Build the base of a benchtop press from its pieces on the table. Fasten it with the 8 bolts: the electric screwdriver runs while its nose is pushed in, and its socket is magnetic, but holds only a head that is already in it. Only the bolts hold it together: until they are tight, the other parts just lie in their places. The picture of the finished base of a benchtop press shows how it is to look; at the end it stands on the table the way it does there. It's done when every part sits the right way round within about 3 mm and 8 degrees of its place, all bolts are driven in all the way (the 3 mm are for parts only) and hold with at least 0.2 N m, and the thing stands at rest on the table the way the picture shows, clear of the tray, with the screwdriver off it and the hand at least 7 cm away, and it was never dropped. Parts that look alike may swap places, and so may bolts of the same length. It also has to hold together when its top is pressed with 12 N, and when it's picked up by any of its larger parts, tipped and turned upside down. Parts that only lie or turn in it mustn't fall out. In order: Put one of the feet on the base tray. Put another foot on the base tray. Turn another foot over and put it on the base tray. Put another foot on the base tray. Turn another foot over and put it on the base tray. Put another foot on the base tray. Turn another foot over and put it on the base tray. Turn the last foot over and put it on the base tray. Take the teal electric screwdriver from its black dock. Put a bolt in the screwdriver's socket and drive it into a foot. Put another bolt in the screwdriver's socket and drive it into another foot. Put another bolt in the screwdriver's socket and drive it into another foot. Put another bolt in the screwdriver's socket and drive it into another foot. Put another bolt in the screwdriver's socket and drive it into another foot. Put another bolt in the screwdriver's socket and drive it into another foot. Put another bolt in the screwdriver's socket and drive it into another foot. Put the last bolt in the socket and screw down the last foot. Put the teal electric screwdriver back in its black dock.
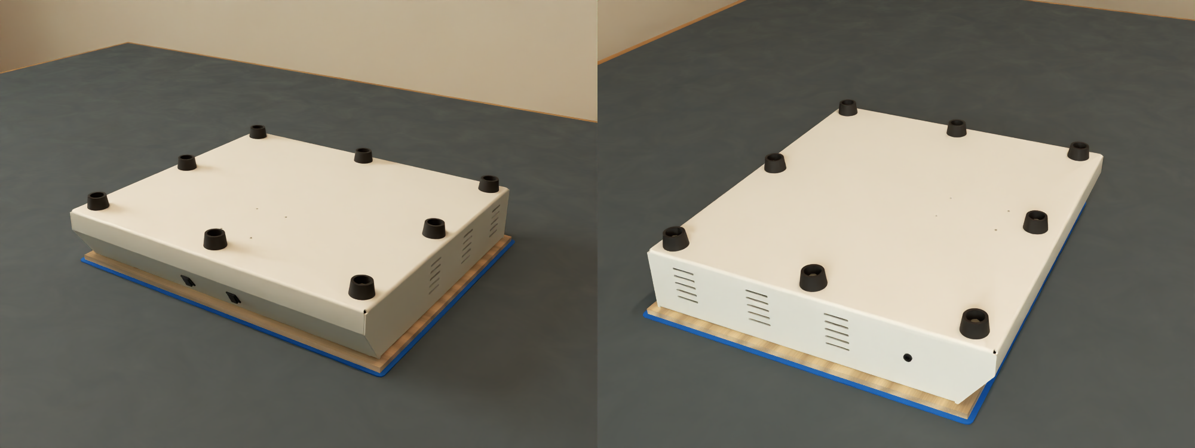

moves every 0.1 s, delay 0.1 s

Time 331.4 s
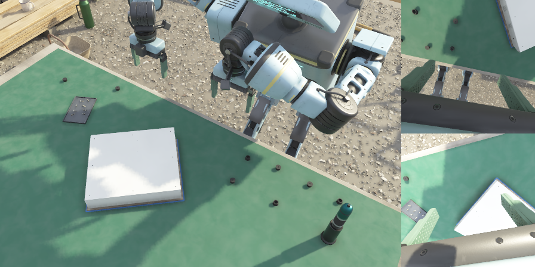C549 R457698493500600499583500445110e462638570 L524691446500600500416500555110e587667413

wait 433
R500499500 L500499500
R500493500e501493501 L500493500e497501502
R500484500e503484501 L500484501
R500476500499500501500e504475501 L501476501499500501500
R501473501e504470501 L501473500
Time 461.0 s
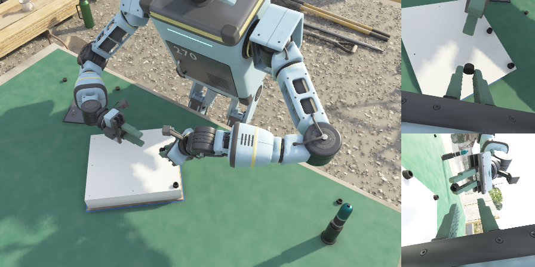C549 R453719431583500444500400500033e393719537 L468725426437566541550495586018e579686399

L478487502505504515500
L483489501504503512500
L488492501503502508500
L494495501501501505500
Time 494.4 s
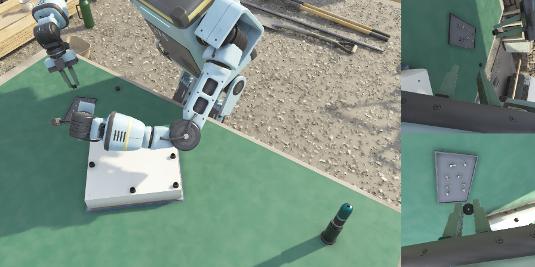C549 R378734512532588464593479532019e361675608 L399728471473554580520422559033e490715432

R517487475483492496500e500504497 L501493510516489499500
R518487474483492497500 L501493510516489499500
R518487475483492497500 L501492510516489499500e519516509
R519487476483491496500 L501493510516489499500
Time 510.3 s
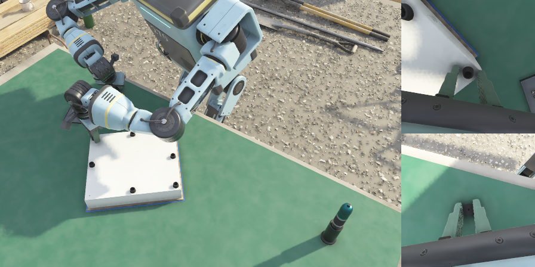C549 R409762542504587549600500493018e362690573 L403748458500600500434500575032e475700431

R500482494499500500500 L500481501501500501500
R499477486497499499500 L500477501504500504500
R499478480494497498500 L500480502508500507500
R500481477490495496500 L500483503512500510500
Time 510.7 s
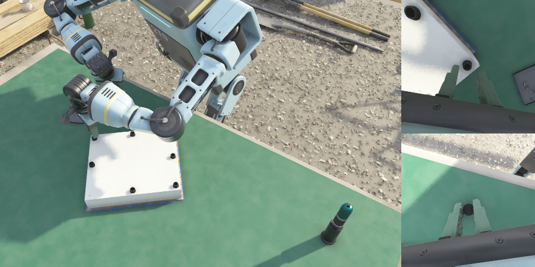C549 R409753537504589545600498495018e361686572 L403739459494600506434491575032e477698428

R500486476486494495500 L500488504514500511500
R499489475484494495500 L499488505515500513500
R499489474483494494500e497490509 L498488505515500513500
R500489474483493494500 L499488504515500513500
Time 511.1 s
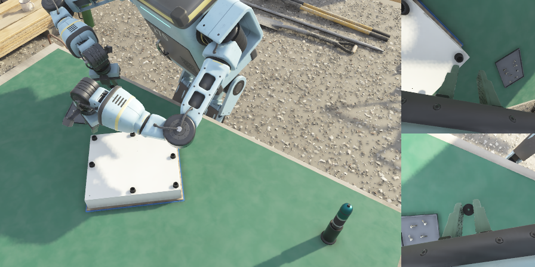C549 R409748526508597525599490505018e359682574 L403733460476594526438465570032e487702424

R499489474483493495500 L499488503515500513500
R499490474484494495500 L500488503515500513500
R500490474484494494500 L501487504515501513500
R500490475483494494500 L503487504515501513500
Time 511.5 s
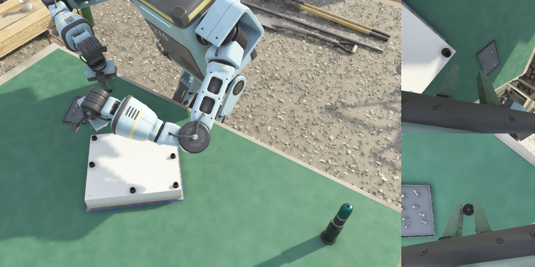C549 R409743515515599502597485518018e359680578 L403728462460579546448439560032e497708423

R500490475483493494500 L504488504515500513500
R500489474483493495500 L506489504515500513500
R500488473484493495500 L507491504515500513500
R500488474484494494500 L509493504515500513500
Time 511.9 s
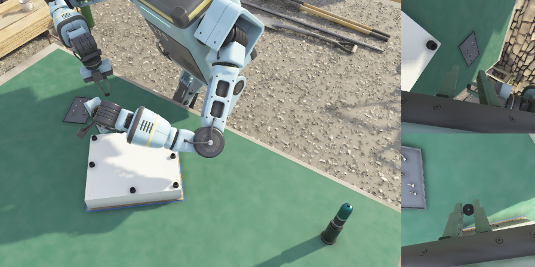C549 R409738504523595480593484532018e359681583 L405723463446558561462419544032e508715425

R500489475483494494500 L510494504515500513500
R500488475483494494500 L509495503515500513500
R500487475484493494500e500502505 L509495503515500513504
R500487475484493495500 L509496503515500513500
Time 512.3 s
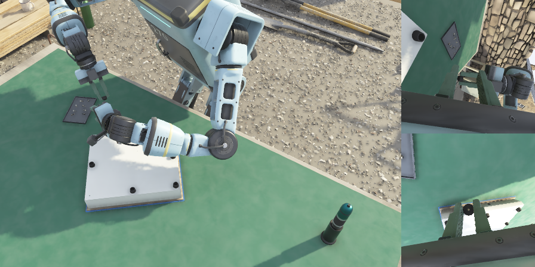C549 R409733493535585461588485545018e359682585 L410721465438532571479405524035e518723431

R501487474483494495500 L509496503515500512500
R501487475483494494500 L509495503514500511497
R501487476483494494500 L507495503512500510500e509512517
R501487476484494494500 L505497501508500508500
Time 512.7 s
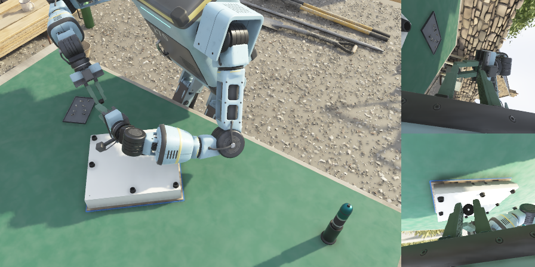C549 R409727483545570445582490556018e360686586 L414719466434507575495400504033e524730440

R501487476484494495500 L503499500505500505500
R500488478485494495500 L502500500503500502500
R500489482487495496500
R501492487491497497500
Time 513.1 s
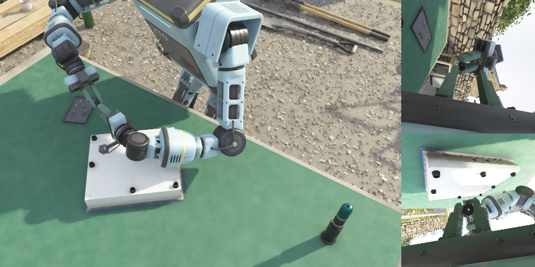C549 R409722474555554436577498564018e362691584 L414719466434500575500400499033e525731442

R501495491494498498500
hold
hold
hold
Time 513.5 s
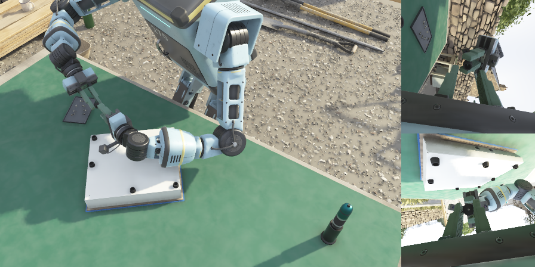C549 R410720471557550435576500566018e363693583 L414719466434500575500400499033e525731442

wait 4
L498500503
L494500507
L491500509
L492500508
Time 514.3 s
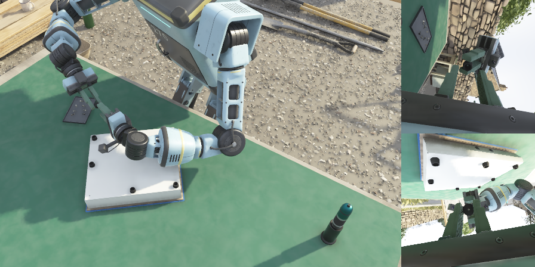C549 R410720471557550435576500566018e363693583 L413719468434500575500400499033e523732443

L493500507
L494501507
L496501505
hold
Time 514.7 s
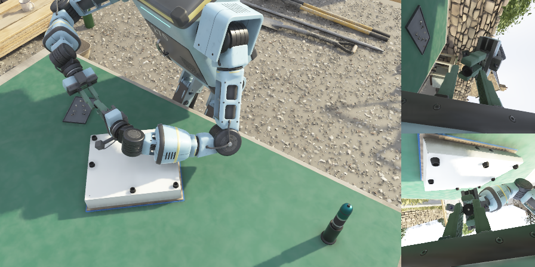C549 R410720471557550435576500566018e363693583 L410719471434500575500400499033e520732444

hold
L500500500500500500467
hold
hold
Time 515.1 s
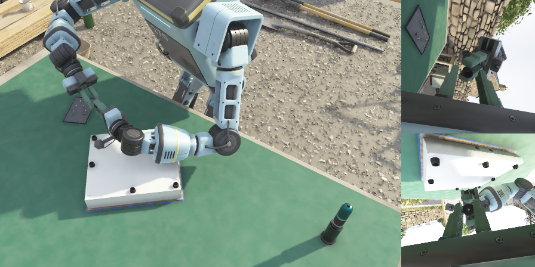C549 R410720471557550435576500566018e363693583 L410719471434500575500400500020e520732444

hold
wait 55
R501500500499500500517
hold
R500500500500500500500
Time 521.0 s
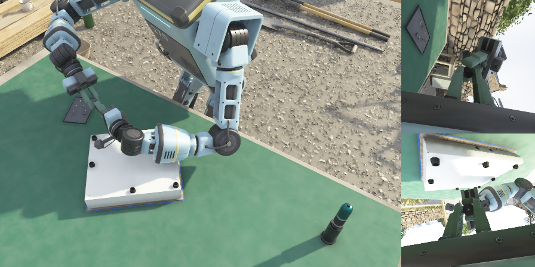C549 R410720471557549434576500566031e363693583 L410719471434500575500400500017e520732444

hold
hold
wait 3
R499499502 L501500498
R494497508 L503501490
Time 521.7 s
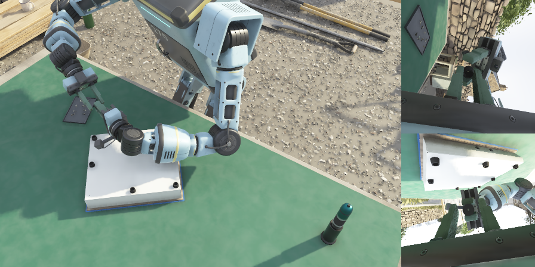C549 R410720472557549434575500566035e363693583 L410719471434500575500400499017e520732444

R488498515501499501500 L504503482499500499500
R483507524503496505500e497490518 L503506476495500496500
R480519530507493511497 L501509473491500492500
R477530534512489518507 L500510472487500489500
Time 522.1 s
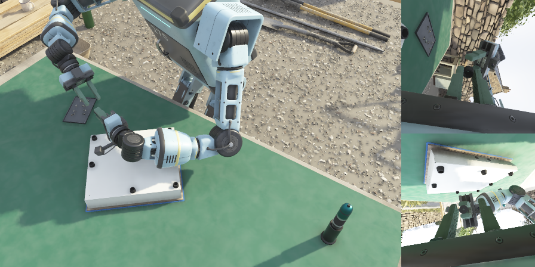C549 R403723481556557440572503569033e362690590 L411721461434509575494400506017e521729438

R477537535515485524497 L500510472486500488500
R477537536516484526500 L500509472485500488500
R476537537517484527497 L499509472485500487500
R475537537517484526500e496488492 L499509472485500487500
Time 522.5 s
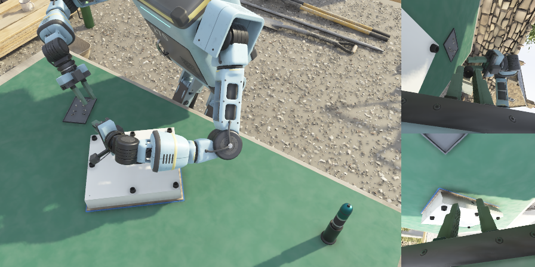C549 R394737494543582463555508583027e360686591 L411725451438532571479405524017e520722430

R476536535517484525500 L500510472485500487500
R477531531515486524500 L500509472485500487500
R480526525512488520497 L499509472485500487500
R486519519509491515500 L499509472485500487500
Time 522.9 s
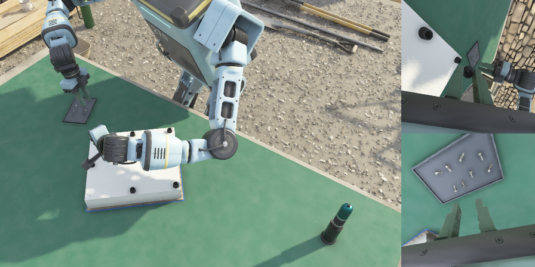C549 R383753510513599493532503595024e359682587 L411729437448561559460421546017e513710421

R491513513506494510500 L499508472485500487500
R496506506503497505500 L500507471485500487500
L502507471485500487500
L502507471485500487500
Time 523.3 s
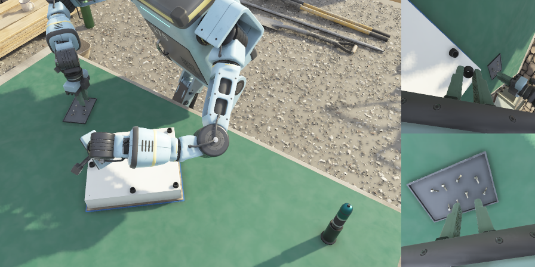C549 R381756513504600499526500597024e359683586 L411733425462582544446442561017e506702417

L502507471485500488500
L501507470485500488500
L500507470485500487500
L500506470485500487500
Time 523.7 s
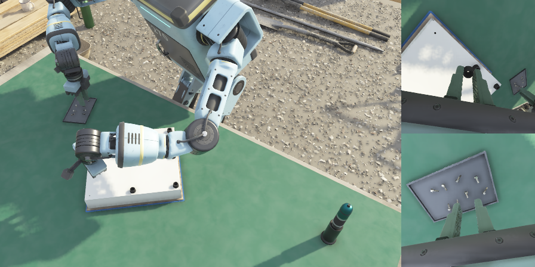C549 R381756513504600499526500597024e359683586 L411736412479595524438468571017e497695416

L500506471486500488500
L501505473487500489500
L501504477488500490500
L500503483491500492500
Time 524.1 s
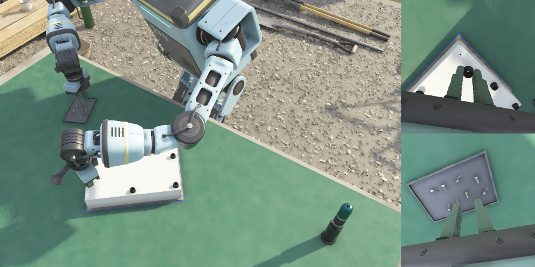C549 R381756513504600499526500597024e359683586 L411738402493599508435490575017e491690416

L500502489494500495500
hold
hold
L500500500
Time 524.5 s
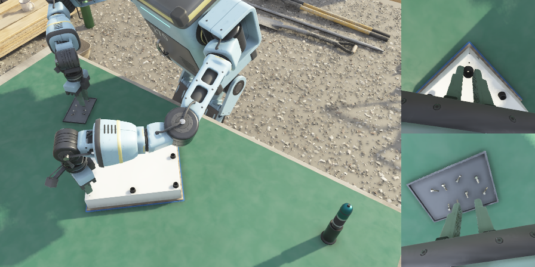C549 R381756513504600499526500597024e359683586 L411739398499600500434499575017e486688418

hold
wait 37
R500503500500500500486
R499510500
R500515500500500500493
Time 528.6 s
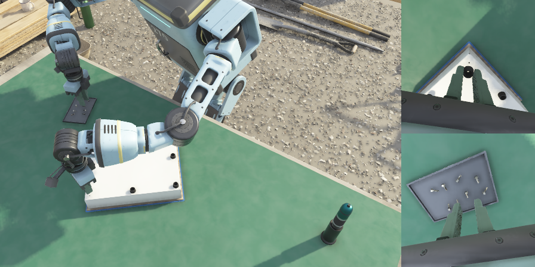C549 R381757513504600499526500597010e359684586 L411739398499600500434499575017e486688418

R500514500
R500509500
hold
hold
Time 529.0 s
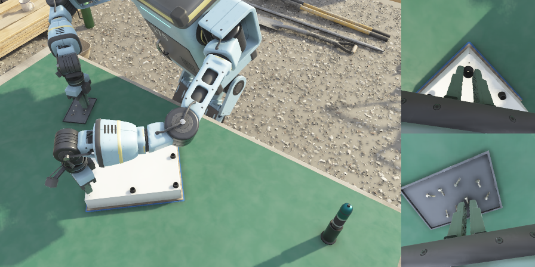C549 R381762513504600499526500596008e360686585 L411739398499600500434499575017e486688418

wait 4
R500501500
R500503501
R500503501
R500502500
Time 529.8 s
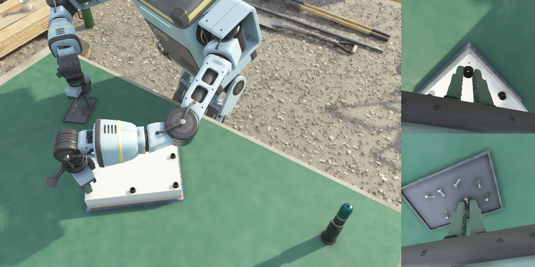C549 R381763513504600499526500597008e360686586 L411739398499600500434499575017e486688418

R500502499
R500503499
R500500500
hold
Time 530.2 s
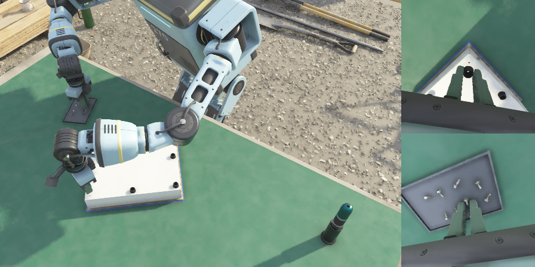C549 R381763513504600499526500596008e360686585 L411739398499600500434499575017e486688418

hold
hold
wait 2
R500500500500500500503
R500500500500500500503 L500505500
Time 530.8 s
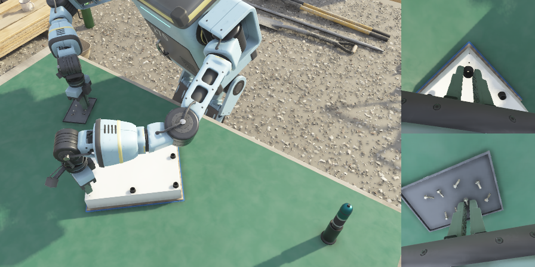C549 R381763513504600499526500597010e360686585 L411739398499600500434499575017e486688418

L500511500
R499500500500500500496 L500515500
R497500500 L500515500
R496500501 L500513500
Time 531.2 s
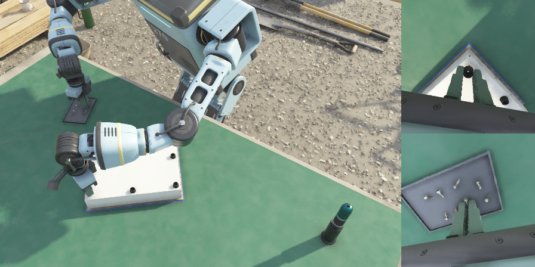C549 R381763513504600499526500597004e360686586 L411744398499600500434499575017e486690419

R496500501500500500495 L500509500
L499506500
R499500500 L499506500500500500515
hold
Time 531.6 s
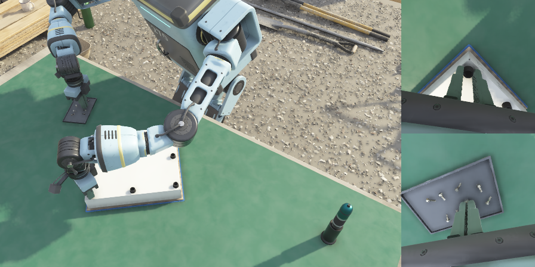C549 R380763514504600499526500597002e360686586 L411747398499600500434499575019e485692419

hold
hold
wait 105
R500499500 L500499500
R499491500 L502491499
